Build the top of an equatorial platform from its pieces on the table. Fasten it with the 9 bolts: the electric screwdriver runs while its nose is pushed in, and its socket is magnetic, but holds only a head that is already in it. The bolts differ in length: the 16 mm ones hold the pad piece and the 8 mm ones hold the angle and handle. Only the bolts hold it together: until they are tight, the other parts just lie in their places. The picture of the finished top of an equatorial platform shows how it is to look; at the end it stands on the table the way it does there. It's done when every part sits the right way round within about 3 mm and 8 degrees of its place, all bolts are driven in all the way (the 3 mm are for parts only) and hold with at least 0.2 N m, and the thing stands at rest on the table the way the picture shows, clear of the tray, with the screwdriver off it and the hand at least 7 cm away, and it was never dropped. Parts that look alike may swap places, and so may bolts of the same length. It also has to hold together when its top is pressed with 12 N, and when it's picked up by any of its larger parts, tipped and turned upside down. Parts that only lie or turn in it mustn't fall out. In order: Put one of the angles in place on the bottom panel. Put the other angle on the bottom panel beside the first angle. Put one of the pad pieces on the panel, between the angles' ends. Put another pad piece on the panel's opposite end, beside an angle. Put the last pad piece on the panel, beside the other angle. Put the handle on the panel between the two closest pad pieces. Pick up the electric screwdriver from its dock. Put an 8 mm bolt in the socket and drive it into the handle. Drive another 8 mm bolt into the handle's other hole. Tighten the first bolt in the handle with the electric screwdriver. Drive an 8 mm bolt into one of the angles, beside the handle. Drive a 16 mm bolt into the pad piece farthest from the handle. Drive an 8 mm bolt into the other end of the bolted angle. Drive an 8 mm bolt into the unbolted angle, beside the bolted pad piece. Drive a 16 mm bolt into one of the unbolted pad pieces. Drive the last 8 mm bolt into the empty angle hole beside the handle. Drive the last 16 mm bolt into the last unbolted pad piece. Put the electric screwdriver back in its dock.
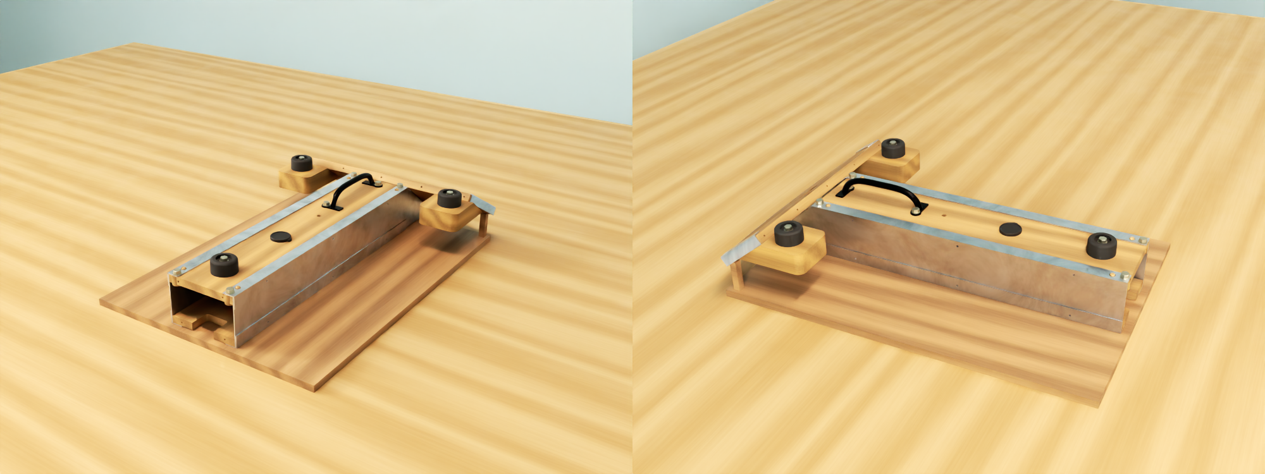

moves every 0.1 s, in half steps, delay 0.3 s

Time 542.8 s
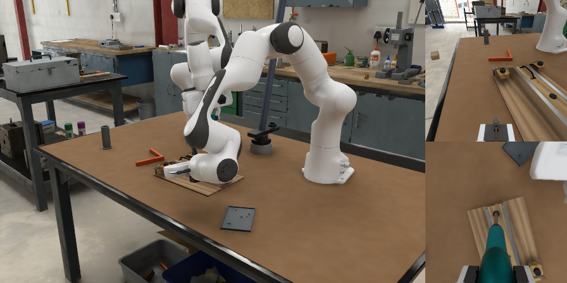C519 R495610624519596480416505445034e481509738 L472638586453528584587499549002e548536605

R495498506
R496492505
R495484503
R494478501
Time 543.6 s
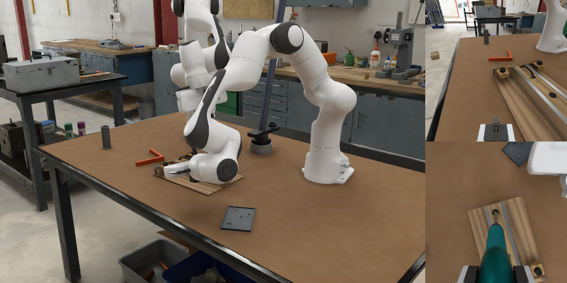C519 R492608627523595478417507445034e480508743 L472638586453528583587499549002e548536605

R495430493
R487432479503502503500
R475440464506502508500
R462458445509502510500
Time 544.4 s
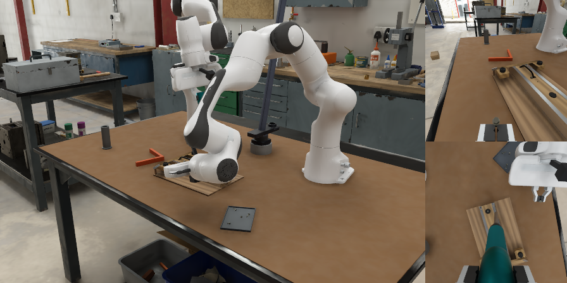C519 R484587616515598484415505447034e479508741 L472638586453528583587499549002e548536605

R445486423513504513500
R460490438511502512500
R473494457508502509500
R486498476
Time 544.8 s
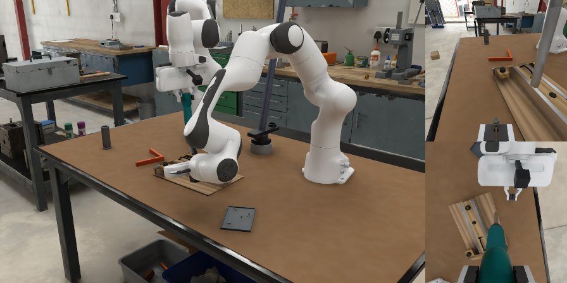C519 R473584601506600495414503449034e477514725 L472638586453528583587499549002e548536605

hold
R500498497
hold
hold
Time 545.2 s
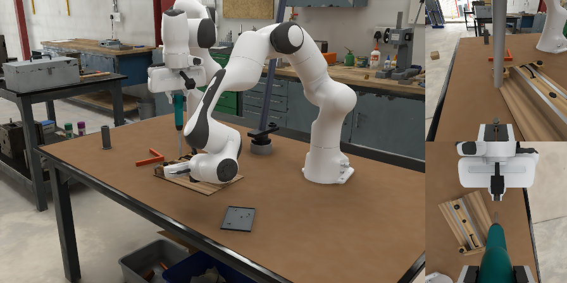C519 R467584593501600500413501451034e476521713 L472638586453528583587499549002e548536605

hold
hold
R500496500
hold
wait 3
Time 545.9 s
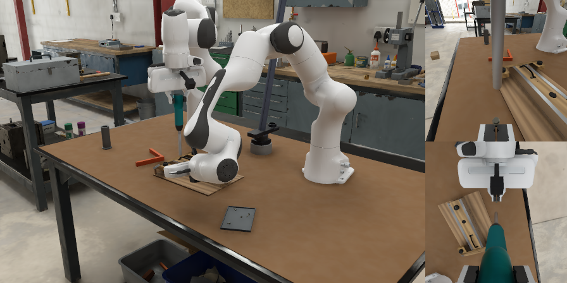C519 R468583593501600500413501450034e476521713 L472638586453528583587499549002e548536605

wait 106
L499500504500500500509
L497500510498498499500
L491498521
L485494527496498499500
L484492528496498499500
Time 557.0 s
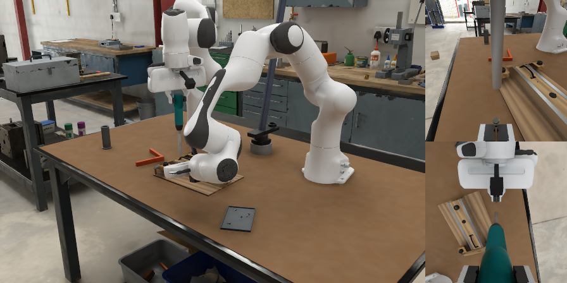C519 R468583593501600500413501450034e476521713 L471639587452528583587499550002e548536606

L488492524497498497500
L493494515498498499500
L496494505
L499496502500500500509
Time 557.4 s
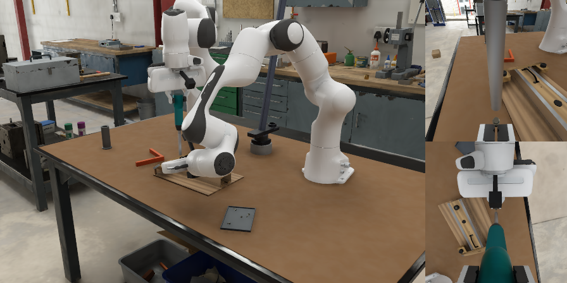C519 R468583593501600500413501450034e476521713 L469637592452531582586500551003e549534608

hold
hold
hold
hold
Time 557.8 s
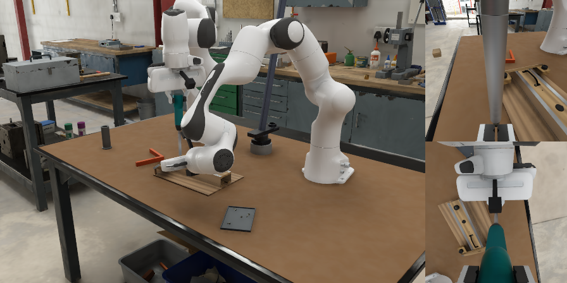C519 R468583593501600500413501450034e476521713 L468636594451531581586499552003e550532610

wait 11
L500500500502500501500
L499500502504502501500
L499500502506502502500
L499500502506502502500
hold
L499500502
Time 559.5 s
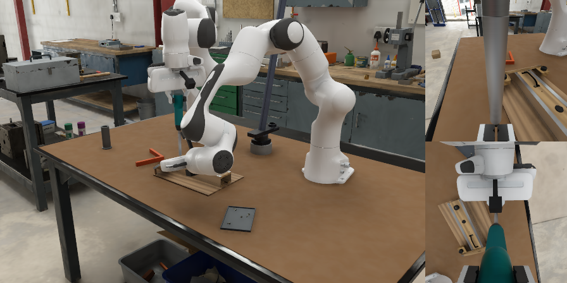C519 R468583593501600500413501450034e476521713 L468636594452529583586499551003e549533609

hold
hold
hold
hold
hold
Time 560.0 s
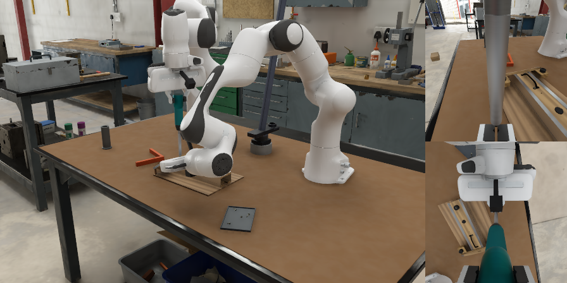C519 R468583593501600500413501450034e476521713 L468636594452527583586499550003e549534609

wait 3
L500500500500502500500
L500498500500506503500
L498498499501508506500
L498498499
L499496502
L500494500
hold
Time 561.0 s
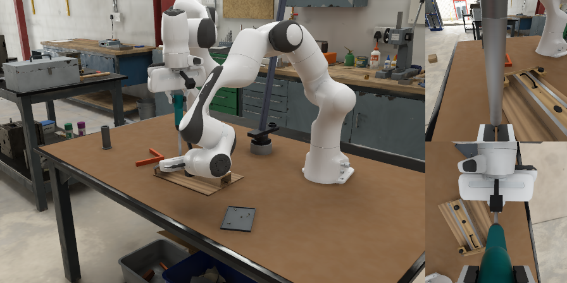C519 R468583593501600500413501450034e476521713 L467636594455526585588501547003e548535608

R500500500 L500496500
L500494500
hold
L500498500503500503500
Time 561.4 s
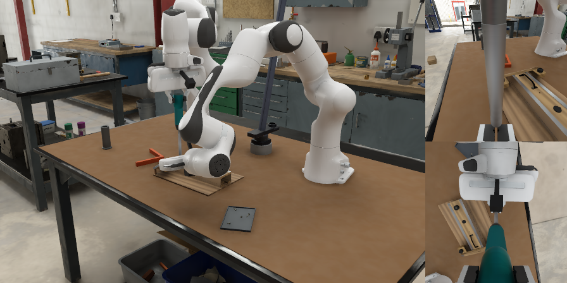C519 R468583593501600500413501450034e476521713 L467635594455526585588501547003e548534608

L499498502512500507500
R500502500500500500500 L499498502521498509500
L499498502522496511500
L499498502524496512500
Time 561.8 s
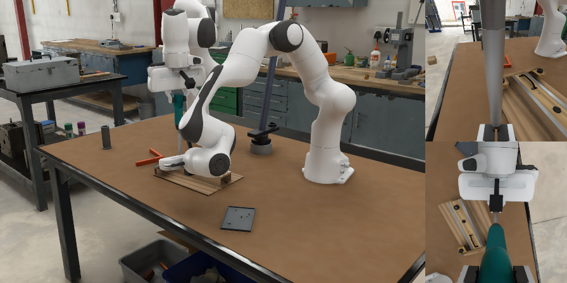C519 R467583593501600500413501451034e476521713 L467635594454525585588501547003e549534608

L499496502524496512500
L500496500521496509500
L500496500512498507500
R500502500
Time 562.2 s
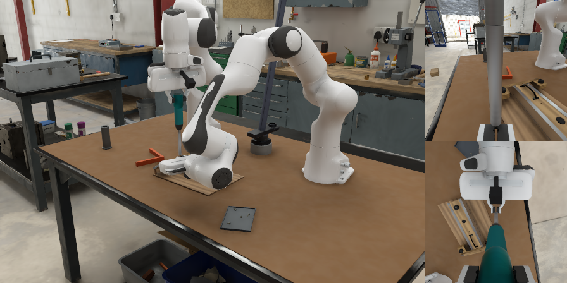C519 R467583593501600500413501451034e476521713 L467635594452508587587500549003e547539603

hold
hold
hold
hold
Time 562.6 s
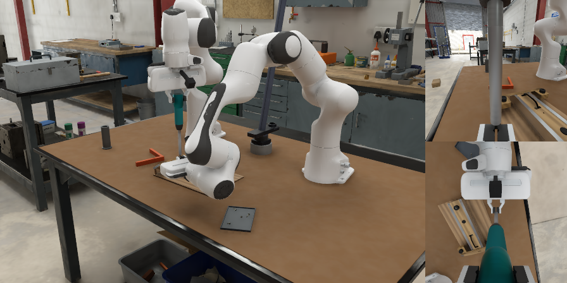C519 R468583593501600500413500450034e476521713 L467635594450497587587500550003e546542600

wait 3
L500498500500500500490
hold
hold
L500496500
L500494500
L500492500
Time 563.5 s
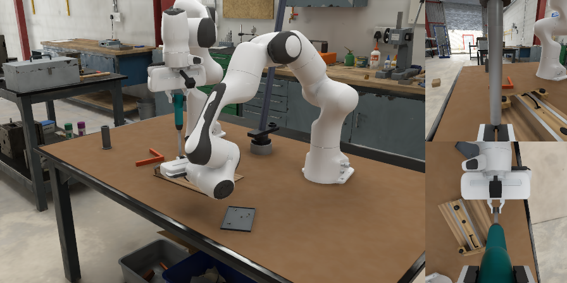C519 R468583593501600500413500450034e476521713 L467635595450498587587500550002e546542600

L500490500
hold
L500494500
hold
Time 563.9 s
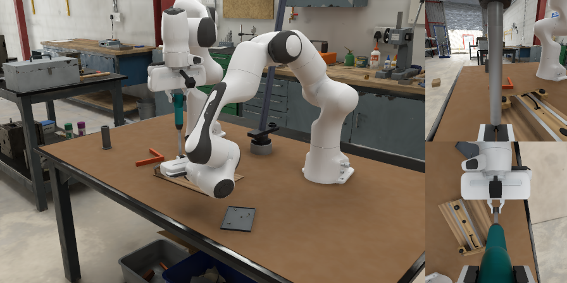C519 R468582593501600500413501450034e476521713 L467634595450498587587500550002e546541600

hold
L499500502
L499504502
L499506502
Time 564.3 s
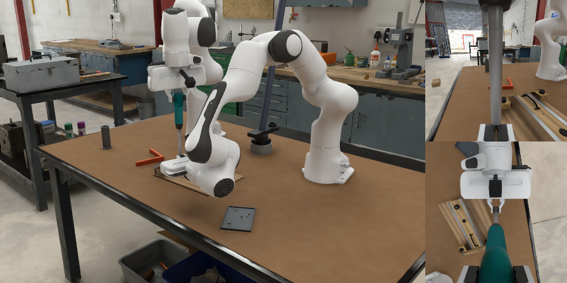C519 R468582593501600500413501450034e476521713 L467633594450498587587500550002e546541600

hold
hold
hold
hold
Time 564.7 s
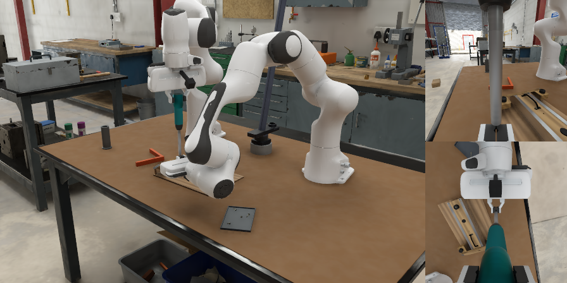C519 R467583593500600500413500450034e476521712 L467634595450498587587500550001e546542600

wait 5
L500500500500500500515
L500500500500500500508
L500502500
L503502497
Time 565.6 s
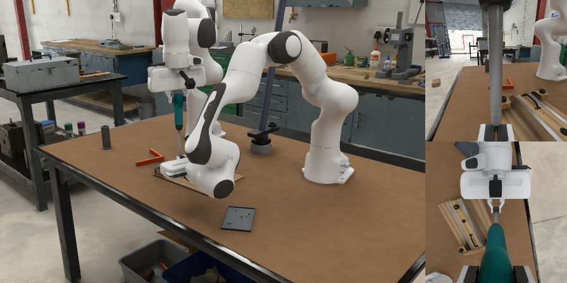C519 R467583593500600500413500450034e476521712 L467634595450498587587500550001e546542600

L506504492
L514506477
L522508464
L527510452e500514482
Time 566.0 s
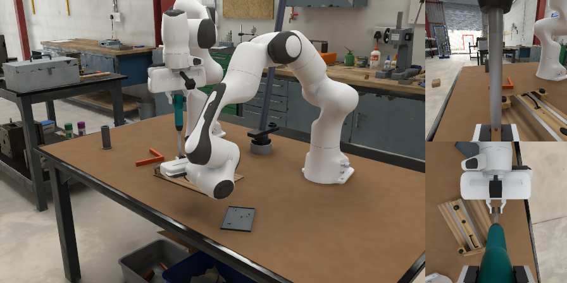C519 R468584593501600500413501450034e476521713 L467635594450498587587500550010e546542600

L528508451
L521508463
L511502481
L503500497
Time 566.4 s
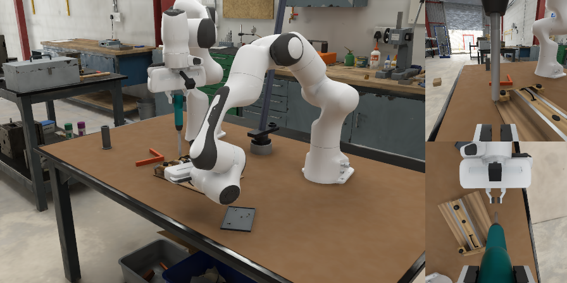C519 R467583593501600500413501451034e476521713 L473637585450498587587500550009e546545596

hold
L500500500
hold
hold
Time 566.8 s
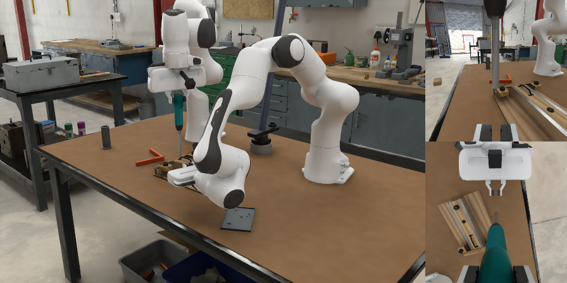C519 R468583593501600500413501450034e476521712 L474637582450498586587500550009e546545594

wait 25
L500500500500500500505
L501500498497500500500
L504500498492500504500
L509500495481502513497
L515504492469504521500
L519504487454506530500
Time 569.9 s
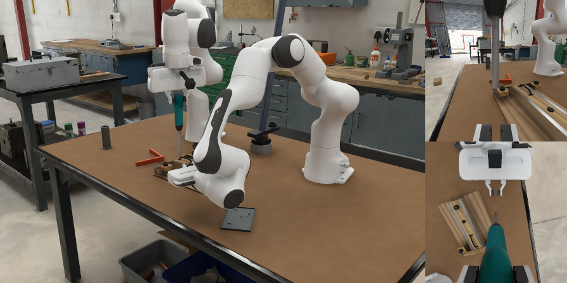C519 R468583593501600500413501451034e476521713 L474637583450498587587500550014e546545595

L526504485442508538500
L529504480436508543500e517458533
L529506480434508544500
L528506482434514542500
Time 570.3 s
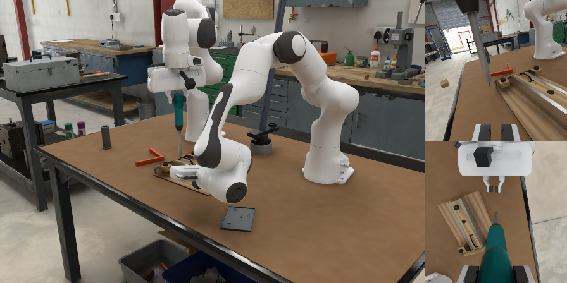C519 R468583593501600500413501450034e476521712 L478638580452513587585530543011e549539598

L531504479434520539500
L529504480435526534500
L529506480435530532500
L529506480436534530500
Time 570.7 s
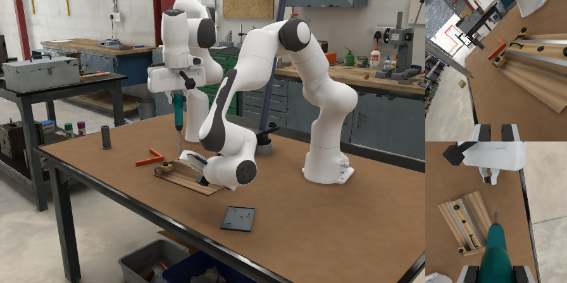C519 R468583593501600500413501450034e476521712 L483639576450534580573566518011e553533603

L529504480436536530500e527470530
L531506482440540528500
L532506480443544525500
L535506477444548521500
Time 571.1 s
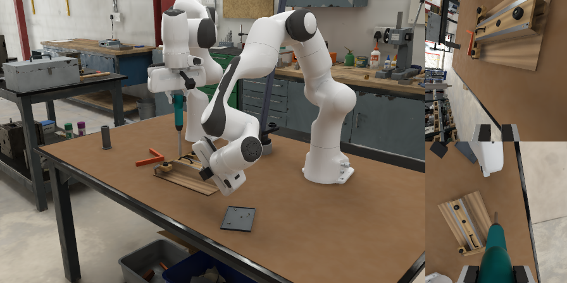C519 R468583593501600500413501450034e476521712 L490640572454557569551580468011e559525608

L534504478446554515500
L534506478444560511500
L533506476445562509500
L534504478450564510500
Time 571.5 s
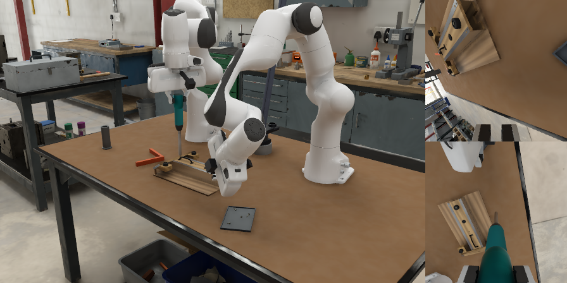C519 R468583593501600500413501451034e476521713 L497641566462577552513560421011e565519613

L535504477455566507500
L534504478460568501500
L534506478465570495500e504496511
L534506478466572490500
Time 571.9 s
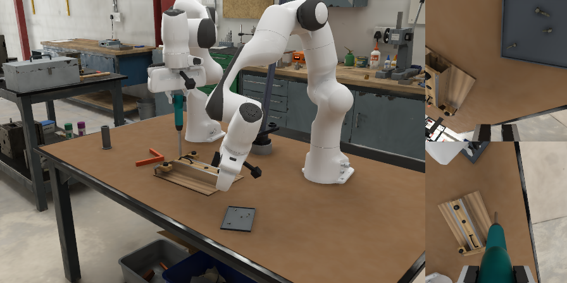C519 R468583593501600500413501450034e476521713 L505642561475591534468525409011e570516615

L534506478466572487500
L531510479468564489500
L525518482472554493500
L520532488481538495500
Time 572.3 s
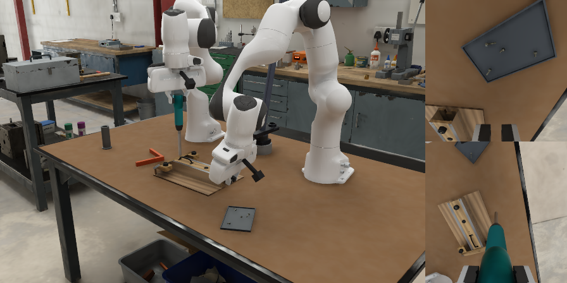C519 R468583593501600500413501451034e476521713 L511642557489597520430507429011e571515617

L512546495490522497500
L507556498494510498500
L503558500e450530495
L501556498
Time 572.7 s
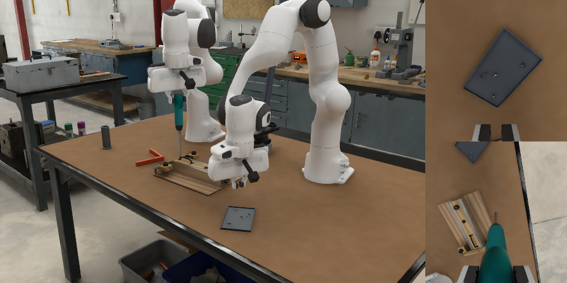C519 R467583593501600500413501451034e476521713 L516646554499600503407500462011e571515617

L501554498
L502544501
L500532503
L499518502
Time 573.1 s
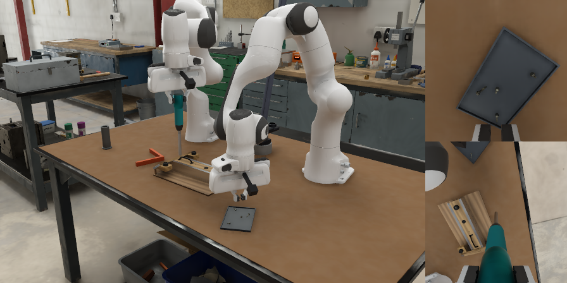C519 R468583593501600500413501450034e476521713 L517658553500600500406500467011e561521616

L500508500
L500502500
hold
hold
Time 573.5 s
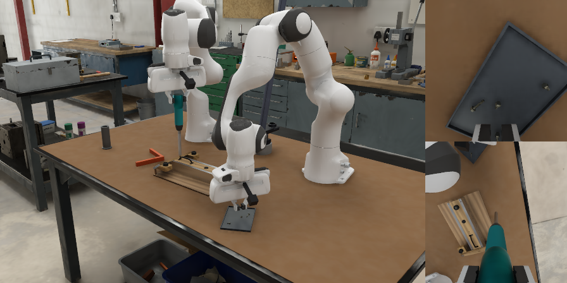C519 R467583593501600500413501451034e476521713 L517665554500600500406500466011e556526613

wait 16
L500504500
L501510498499502502500
L501518498
L500522500500502500500
L500518500500502500500
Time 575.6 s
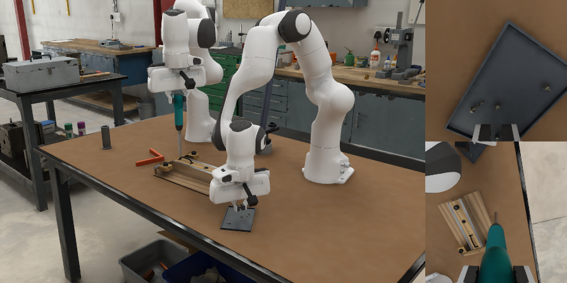C519 R468583593501600500413501451034e476521713 L517666554500600500406500466011e556526613

L500512500
L498504499
L498502499
hold
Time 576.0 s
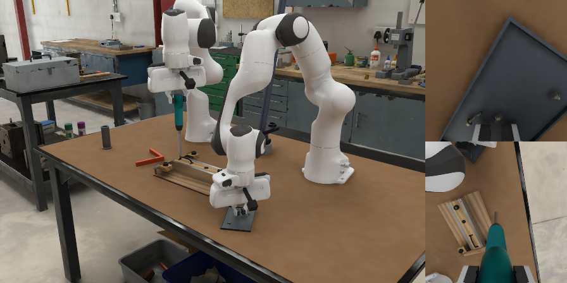C519 R468583593501600500413501450034e476521713 L517670553500600500405500468011e554528611

hold
hold
hold
hold
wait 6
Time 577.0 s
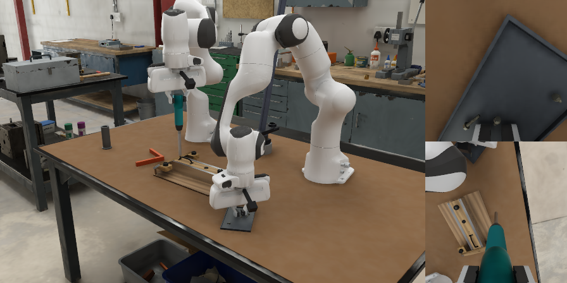C519 R468583593501600500413501451034e476521713 L517670553500600500405500468011e553529610

hold
L500500500500500500489
hold
hold
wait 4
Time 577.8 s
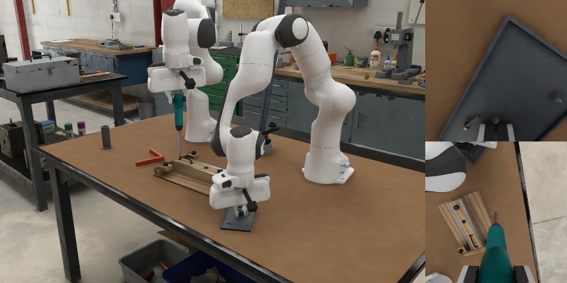C519 R468583593501600500413501451034e476521713 L517670553500600500405500468002e553529610

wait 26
L500498500
L500494500
L500482500
R502498501 L500470500e514482517
R507500504 L501452498
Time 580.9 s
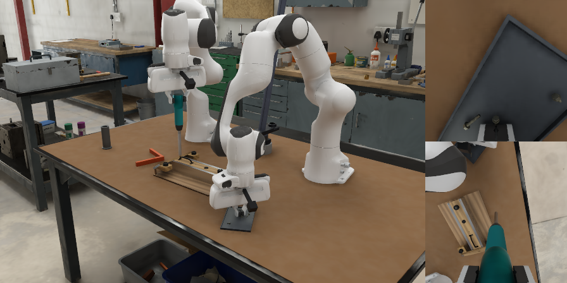C519 R468583593501600500413501451034e476521713 L517670553500600500405500468002e553529610

R516502508 L502438501
R536506517 L500420500
R555508528 L499416502503496500500
R575512539 L495424503506486499500
